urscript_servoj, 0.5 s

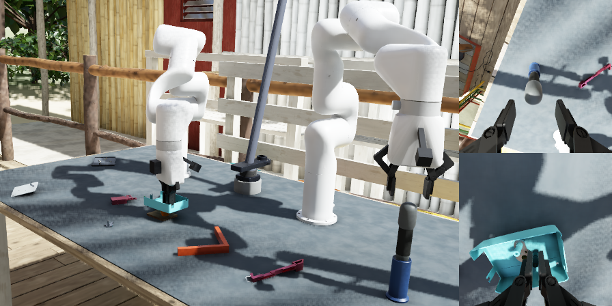R joints 71 18 -26 125 13 40 -131, 397 14 69, -1 0 -100, 23 97 0, 8. L joints 97 0 -149 113 0 67 -22, 353 702 252, 0 0 -100, 50 -87 0, 60. Camera 1287 1016 518, -74 -64 -22, -66 75 4
servoj([1.2434, 0.3123, -0.4587, 2.1815, 0.2268, 0.6942, -2.2816]) # right
rq_move(233) # right
servoj([1.6956, 0.0021, -2.6001, 1.9752, 0.0014, 1.1685, -0.3841]) # left
rq_move(82) # left

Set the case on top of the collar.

servoj([1.2415, 0.3269, -0.4546, 2.1746, 0.2267, 0.6908, -2.2791]) # right
rq_move(255) # right
